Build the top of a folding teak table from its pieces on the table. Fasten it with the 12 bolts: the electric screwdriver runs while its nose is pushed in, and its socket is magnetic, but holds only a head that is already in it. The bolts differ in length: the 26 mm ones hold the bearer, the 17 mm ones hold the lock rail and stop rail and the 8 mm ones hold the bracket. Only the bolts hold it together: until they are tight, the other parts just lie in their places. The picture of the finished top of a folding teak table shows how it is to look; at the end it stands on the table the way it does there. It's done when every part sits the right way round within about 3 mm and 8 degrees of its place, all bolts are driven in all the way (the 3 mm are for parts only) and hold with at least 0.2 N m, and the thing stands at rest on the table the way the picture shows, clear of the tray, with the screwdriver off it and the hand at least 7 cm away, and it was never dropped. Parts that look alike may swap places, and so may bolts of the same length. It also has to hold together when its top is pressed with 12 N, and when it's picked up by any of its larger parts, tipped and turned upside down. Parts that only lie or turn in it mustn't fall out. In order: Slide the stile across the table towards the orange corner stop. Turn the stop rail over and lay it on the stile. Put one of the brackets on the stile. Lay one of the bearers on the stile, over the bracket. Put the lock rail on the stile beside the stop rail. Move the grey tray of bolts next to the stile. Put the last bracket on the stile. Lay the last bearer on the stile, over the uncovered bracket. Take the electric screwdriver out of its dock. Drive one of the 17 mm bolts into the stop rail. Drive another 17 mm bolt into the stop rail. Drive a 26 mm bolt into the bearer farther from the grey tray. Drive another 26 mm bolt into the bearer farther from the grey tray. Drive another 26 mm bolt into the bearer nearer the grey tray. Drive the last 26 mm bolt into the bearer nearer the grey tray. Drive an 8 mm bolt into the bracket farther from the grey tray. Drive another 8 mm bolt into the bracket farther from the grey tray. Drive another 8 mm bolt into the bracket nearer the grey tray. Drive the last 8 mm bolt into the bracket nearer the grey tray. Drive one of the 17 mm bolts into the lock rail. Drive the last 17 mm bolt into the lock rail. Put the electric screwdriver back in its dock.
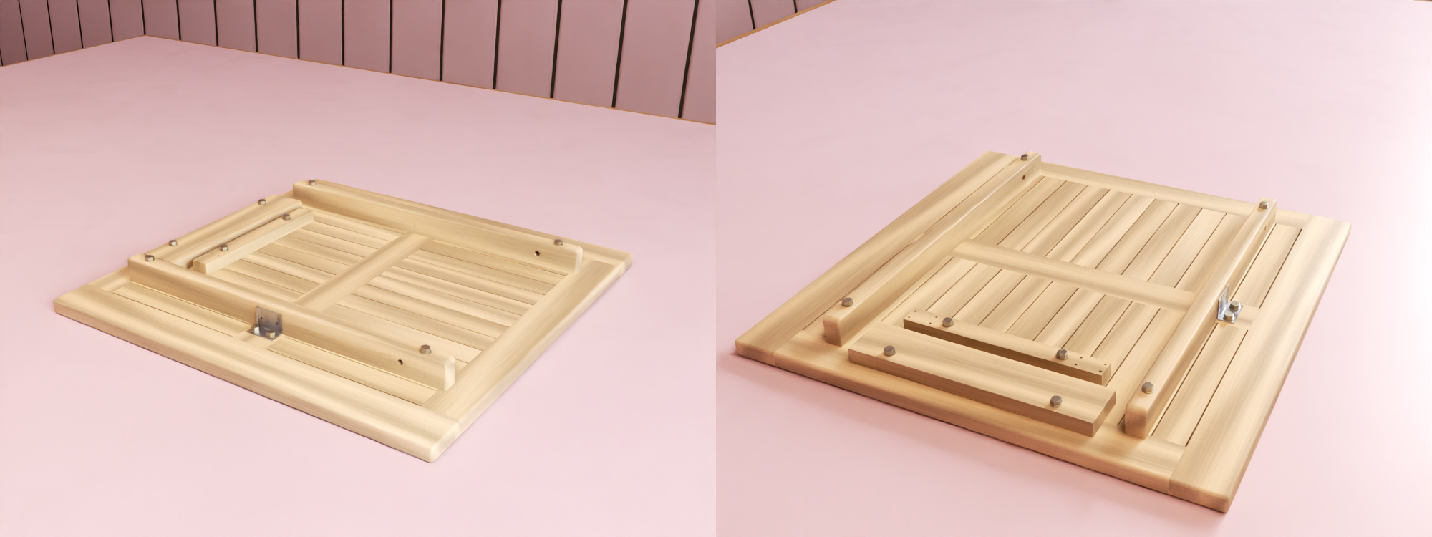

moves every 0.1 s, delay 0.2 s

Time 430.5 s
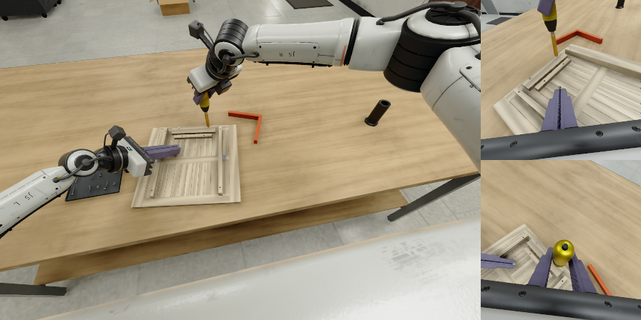C554 R472600378460580544574501567033e565533316 L450630351557556560573500432002e385573243 E488555

hold
R500505499
hold
hold
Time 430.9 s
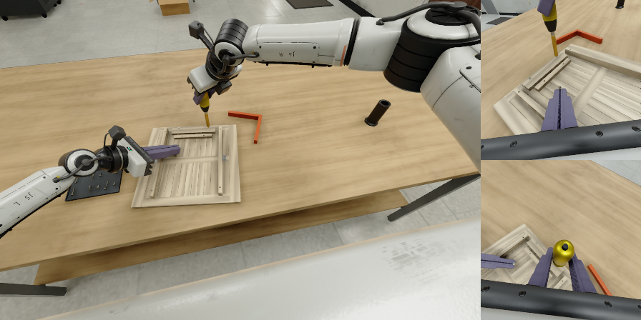C554 R472600378460580544575501567033e565533316 L450630351557556560573500432002e385573243 E488555

hold
hold
hold
hold
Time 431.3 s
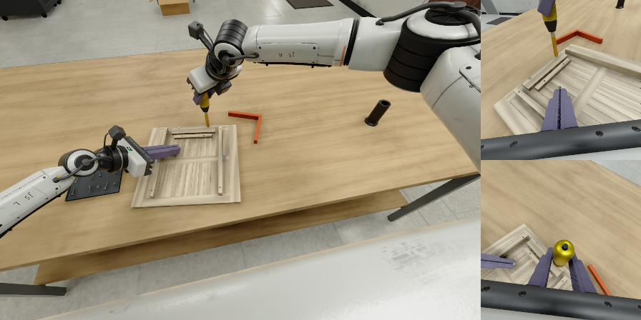C554 R471600378460580544574501567033e565533316 L450630351557556560573500432002e385573243 E488555

hold
hold
hold
hold
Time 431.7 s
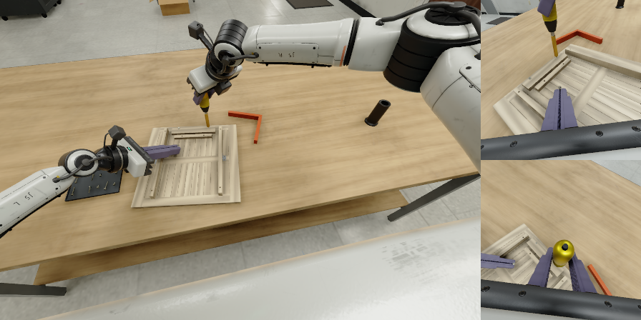C554 R471600378460580544575501567033e565533316 L450630351557556560573500432002e385573243 E488555

hold
hold
hold
hold
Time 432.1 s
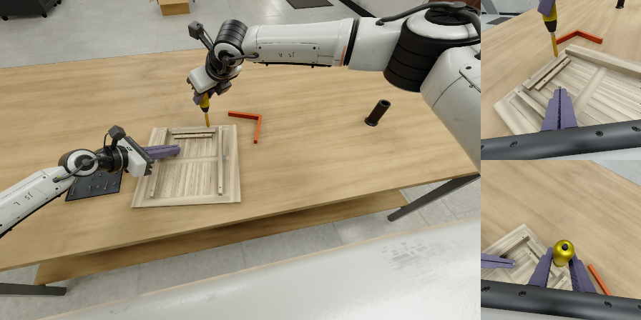C554 R471600378460580544575501567033e565533316 L450630351557556560573500432002e385573243 E488555

hold
hold
hold
hold
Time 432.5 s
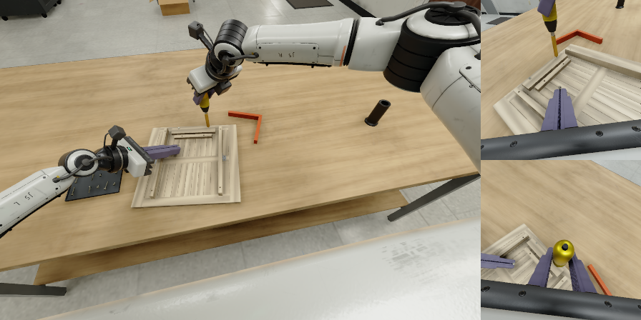C554 R471600378460580544575501567033e565533316 L450630351557556560573500432002e385573243 E488555

hold
R501505500
R501506500
hold
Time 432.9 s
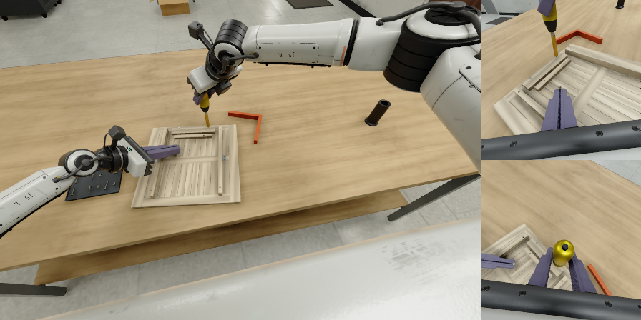C554 R471600378460580544575501567033e565533316 L450630351557556560573500432002e385573243 E488555

R500506500
R500507500
hold
hold
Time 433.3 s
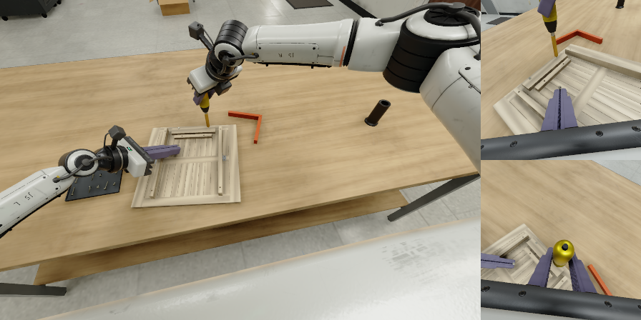C554 R471600378460580544574501567033e565533316 L450630351557556560573500432002e385573243 E488555

hold
R501507499
hold
hold
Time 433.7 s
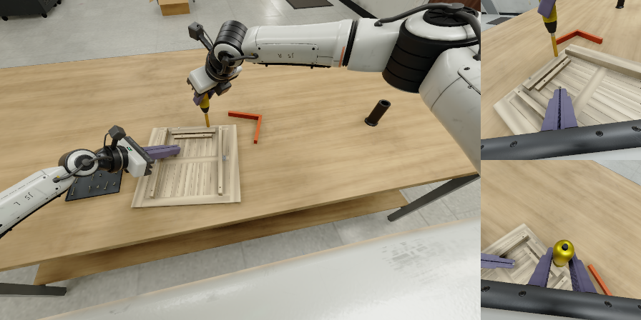C554 R471601378460580544574501567033e565533316 L450630351557556560573500432002e385573243 E488555

hold
hold
R501507500
hold
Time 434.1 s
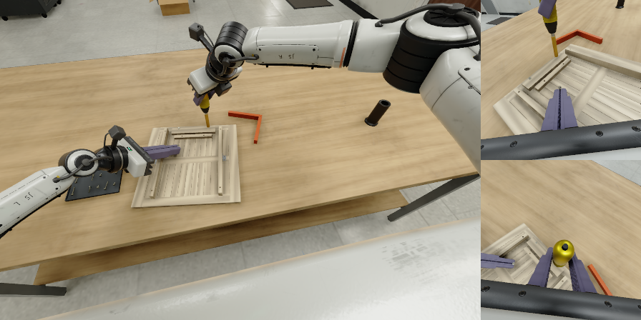C554 R472601378460580544574501567033e565533316 L450630351557556560573500432002e385573243 E488555

hold
R500507500
R500507500499500499500
hold
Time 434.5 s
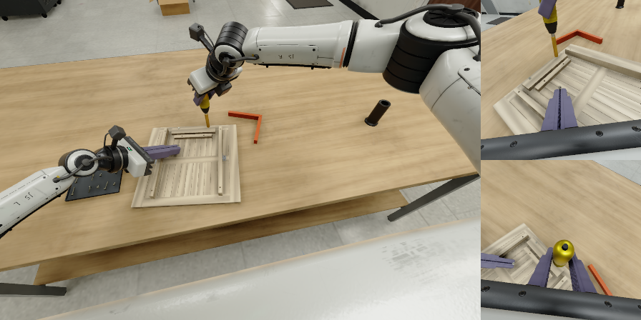C554 R472601378460580544574501567033e565533316 L450630351557556560573500432002e385573243 E488555

R501507499
hold
hold
R501507500
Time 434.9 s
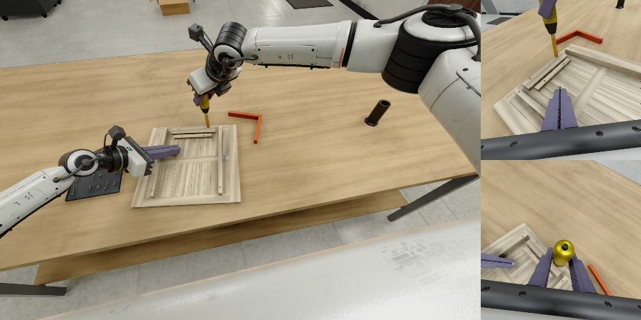C554 R471601378460580544574500567033e565533316 L450630351557556560573500432002e385573243 E488555

R501508500
hold
hold
hold
